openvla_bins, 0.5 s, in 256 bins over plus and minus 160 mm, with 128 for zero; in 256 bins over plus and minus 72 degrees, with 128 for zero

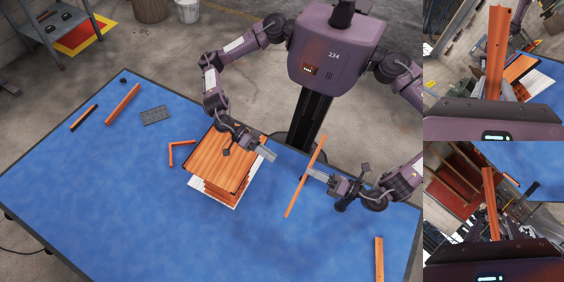R 212 57 1004, 79 58 -19, 31 -11 95, 53. L 330 100 964, -85 -41 33, 37 -3 93, 34. Base. Camera 1186, -4 -56 -83

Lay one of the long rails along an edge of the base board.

155 143 110 123 123 121 122 129 112 123 134 116 135 57 128 128 128
